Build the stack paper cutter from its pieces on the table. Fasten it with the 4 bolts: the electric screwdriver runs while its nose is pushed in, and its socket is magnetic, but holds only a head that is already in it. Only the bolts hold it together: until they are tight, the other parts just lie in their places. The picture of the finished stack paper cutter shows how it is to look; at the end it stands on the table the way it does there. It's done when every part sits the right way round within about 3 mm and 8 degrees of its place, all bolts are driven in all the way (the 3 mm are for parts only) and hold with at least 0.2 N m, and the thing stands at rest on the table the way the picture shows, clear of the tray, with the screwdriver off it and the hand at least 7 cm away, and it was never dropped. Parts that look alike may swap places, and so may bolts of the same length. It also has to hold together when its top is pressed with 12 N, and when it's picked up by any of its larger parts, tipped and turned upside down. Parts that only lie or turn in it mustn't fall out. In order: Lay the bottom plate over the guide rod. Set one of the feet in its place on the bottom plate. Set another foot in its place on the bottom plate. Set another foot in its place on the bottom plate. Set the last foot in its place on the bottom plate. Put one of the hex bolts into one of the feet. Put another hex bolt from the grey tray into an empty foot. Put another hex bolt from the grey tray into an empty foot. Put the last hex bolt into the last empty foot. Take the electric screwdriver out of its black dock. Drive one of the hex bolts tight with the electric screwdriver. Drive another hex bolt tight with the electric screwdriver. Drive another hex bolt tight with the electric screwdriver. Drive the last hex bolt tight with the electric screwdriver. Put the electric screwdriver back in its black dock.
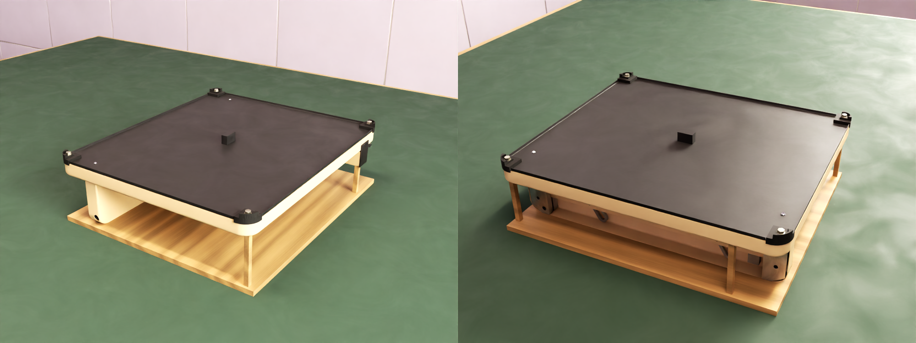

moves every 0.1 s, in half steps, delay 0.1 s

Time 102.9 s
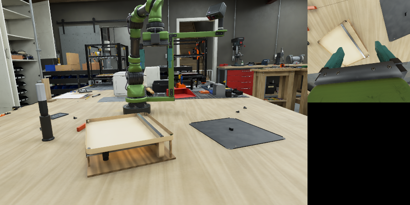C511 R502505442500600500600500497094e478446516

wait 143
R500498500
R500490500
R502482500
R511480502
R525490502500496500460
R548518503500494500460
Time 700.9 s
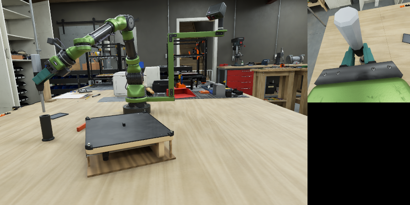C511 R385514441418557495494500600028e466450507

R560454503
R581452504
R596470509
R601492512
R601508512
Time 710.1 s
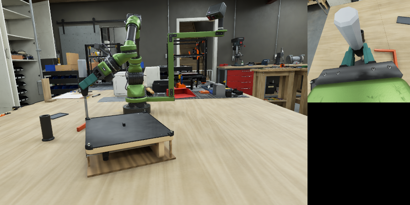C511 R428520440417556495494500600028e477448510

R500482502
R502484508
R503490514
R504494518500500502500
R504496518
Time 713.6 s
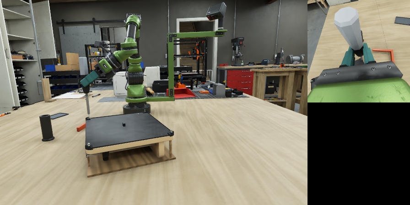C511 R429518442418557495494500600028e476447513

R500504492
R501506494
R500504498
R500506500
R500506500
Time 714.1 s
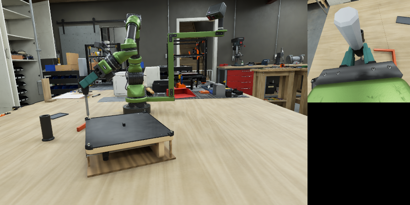C511 R429519440418557495494499600028e477448511

R500506502
R500506502
R498506500
hold
R496506501
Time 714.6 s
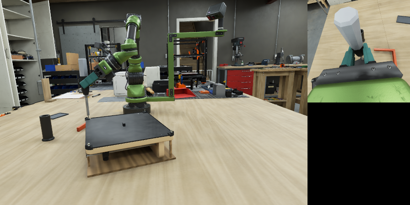C511 R429519440418557495494500600028e476448511

R498506500
R498506500
R500508500
R500508502
hold
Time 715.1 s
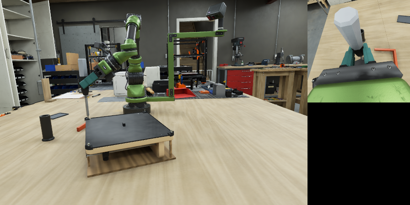C511 R429519440418557494494501600028e477448511

R501506504500500500500
R501508506
hold
R498508502
R496510501
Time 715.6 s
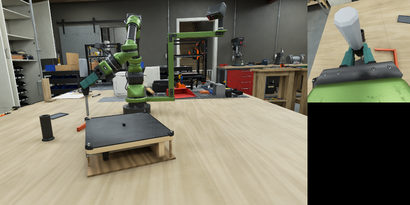C511 R429520440417556494493501600028e477448511

hold
R497510503
R496510501
hold
R497512503
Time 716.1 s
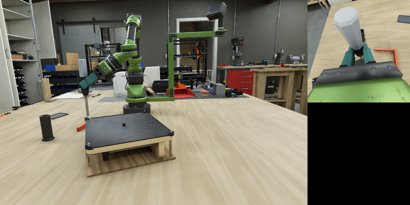C511 R429520440418557494493501600028e477448511

hold
R499512504
R501514504
hold
R501514504
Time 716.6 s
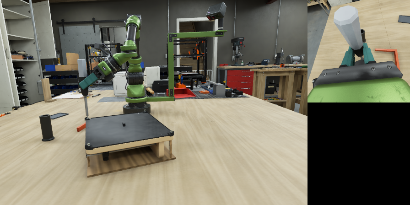C511 R429520440417556493493502600028e477448510

hold
R501516504
R500500502502500498500
hold
hold
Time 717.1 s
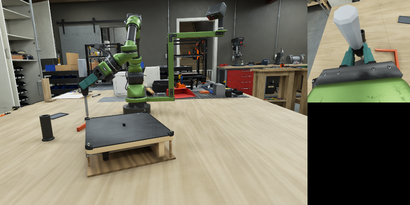C511 R429520440417556494493501600028e477448510

hold
R500504502
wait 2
R501504504
R501502504
R501498504
R501492504
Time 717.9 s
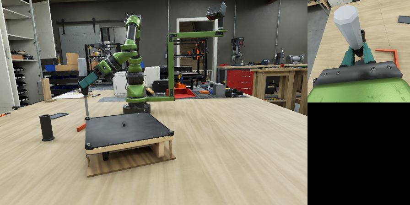C511 R429519440417556493493502600028e477448511

R499486504
R499486506502500500500
R501492514
R502498518
R502500518
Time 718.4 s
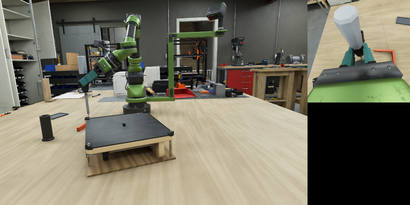C511 R429517442418557494493500600028e476447513

R501498512
R500498508
hold
hold
hold
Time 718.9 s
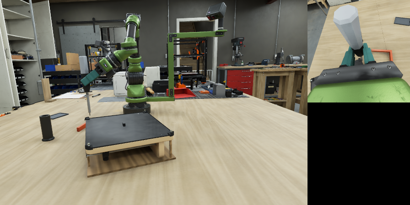C511 R429517445418557494493500600028e476446516

hold
hold
hold
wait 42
R500498498
R499498494
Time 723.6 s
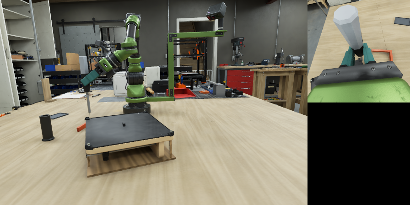C511 R429517445418557494493500600028e476446516

R498500492
R498500490
R498498490
R498498490
R500500490
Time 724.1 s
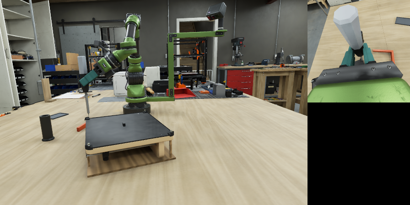C511 R428517442418557494493500600028e476447514

R500500490
R498500492
R499502496
R500502498
R500504500
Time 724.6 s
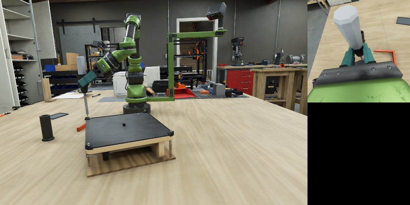C511 R428518440418557494493500600028e476448512

R500504498
R500504498
R500502500
R500504502
R502506500
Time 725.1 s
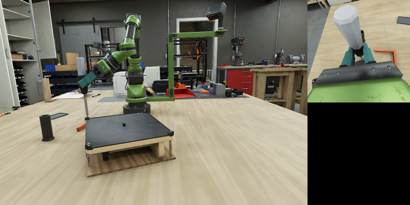C511 R428519440418557494493500600028e476448511

R502506500
R500506500
hold
hold
R500504502
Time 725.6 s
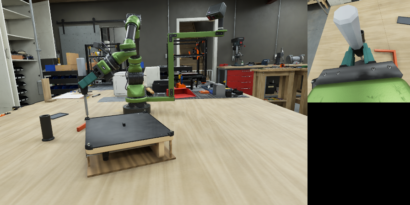C511 R428519440418556494493500600028e476448511

hold
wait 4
R500502502
R500500502
R500496502
hold
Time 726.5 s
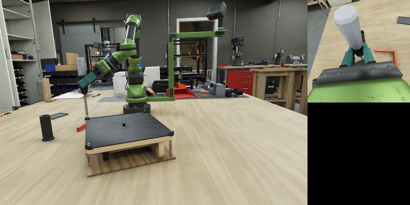C511 R428519440418556494493501600028e476448511

hold
R500500498
R500502498
R500504500
hold
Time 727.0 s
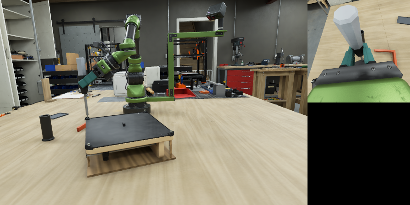C511 R428519440418557494493500600028e476448511

R500506502
hold
hold
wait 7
R498502500
R498498500
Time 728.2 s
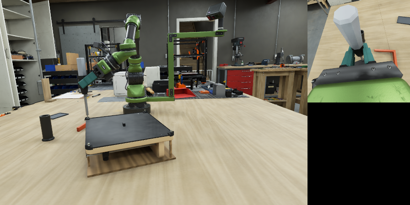C511 R428519440418557494493500600028e476448511

R500496500
hold
R500500500
R500502500
R500502500
R500504500
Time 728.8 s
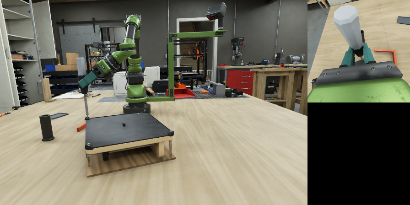C511 R428519440418557494493500600028e476448511

R500506500
R502506500
hold
hold
hold
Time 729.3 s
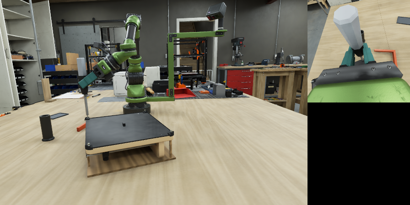C511 R428519440418556495493500600028e476448511

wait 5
R500502500
R500498500
R500494500
hold
R500498498
R500500498
R500502498
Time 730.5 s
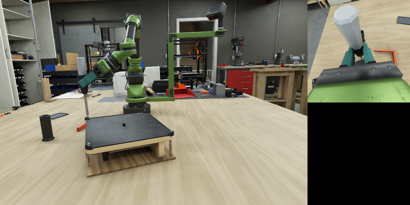C511 R428519440418557494493500600028e476448511

R500504500
R500506500
hold
R500506500
hold
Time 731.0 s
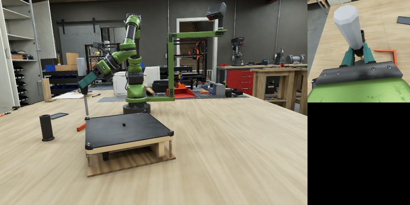C511 R428519440418557495493500600028e476448511

hold
hold
hold
hold
hold
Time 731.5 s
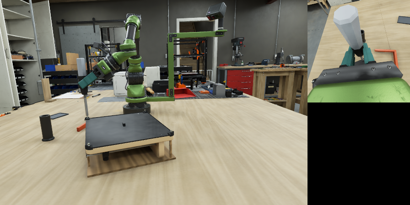C511 R428519440418556494493501600028e476448511

hold
R500498502
R501494504
R501490506
R502488510
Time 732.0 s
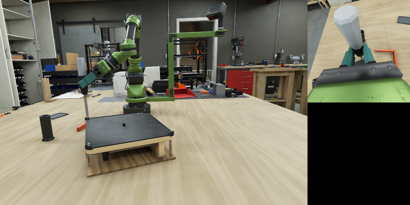C511 R428519440418557494493500600028e476448512

R504490518498500502500
R505494521499500504500
R504498516
R502498510
hold
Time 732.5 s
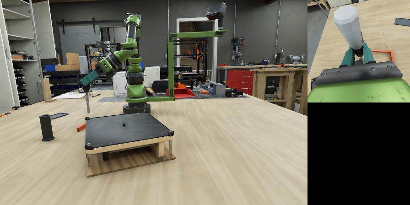C511 R429517444417555494493500600028e476446515

R500498502
hold
hold
hold
hold
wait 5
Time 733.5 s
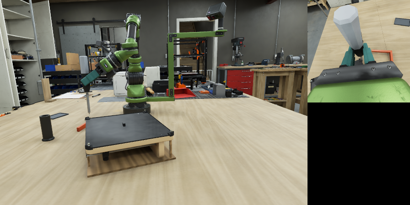C511 R429517445417555494493500600028e476446516

hold
hold
hold
hold
hold
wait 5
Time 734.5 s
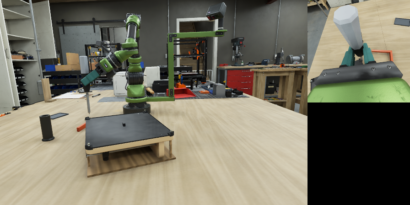C511 R429517445417555494493500600028e476446516

hold
hold
hold
hold
hold
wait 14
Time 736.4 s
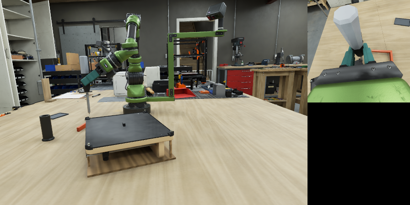C511 R429517445417555494493500600028e476446516

hold
R500500498
R499500496
R498498492
R498498490
R498498490
R498498490
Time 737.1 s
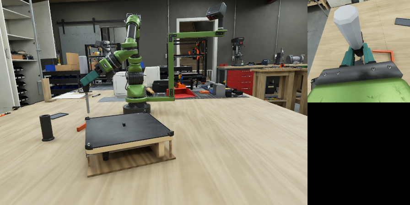C511 R428517443417555494493500600028e476447514

R498500490
R498500490
R500500492
R501502496
R502504498
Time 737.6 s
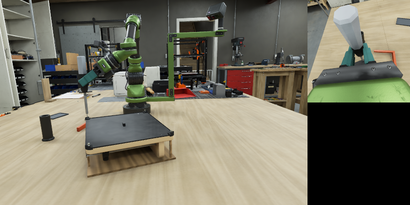C511 R428517441417555494493500600028e476448512

R502504498
R500504500
hold
R500502500
R500502500
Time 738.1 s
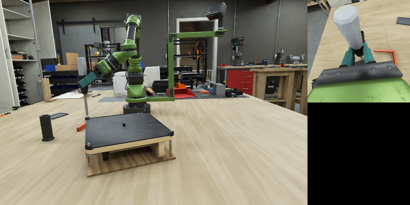C511 R428519441417555494493500600028e476448511

R500504500
hold
R500506500
hold
hold
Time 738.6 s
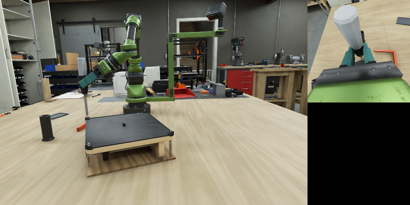C511 R428519440417555494493500600028e477448511

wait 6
R500502500
R500498500
R500494500
hold
R500498500
R500502500
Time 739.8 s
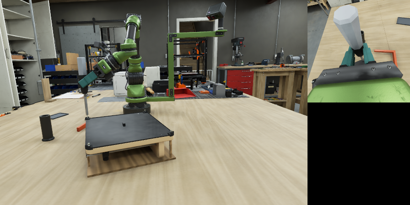C511 R428518440417555494493501600028e476448511

hold
R500504500
hold
R500506500
hold
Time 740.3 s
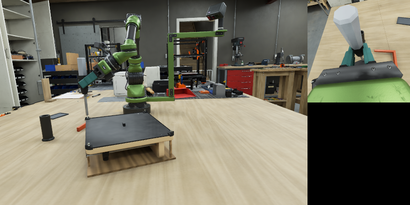C511 R428519440417555494493500600028e477448511

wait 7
R500502500
R500500500
R500496500
R500496500
R500498500
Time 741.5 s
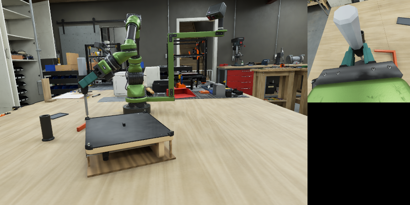C511 R428519440417555494493500600028e476448511

R500500500
R498502500
R498504500
hold
R500506500
hold
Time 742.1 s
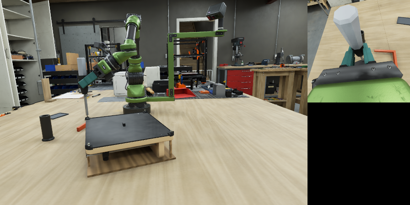C511 R428519440417556494493501600028e476448511

hold
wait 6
R498502500
R498500500
R498498500
R498496500
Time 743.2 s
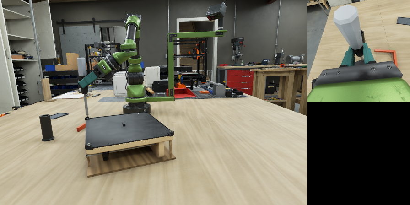C511 R428519440417556494493500600028e476448511

hold
R500498500
R500500500
R502502500
R502504500
R500504500
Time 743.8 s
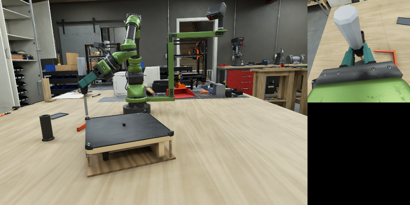C511 R428519440417555494493500600028e476448511

hold
hold
R500504500
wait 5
R500502502
R500498502
R501494504
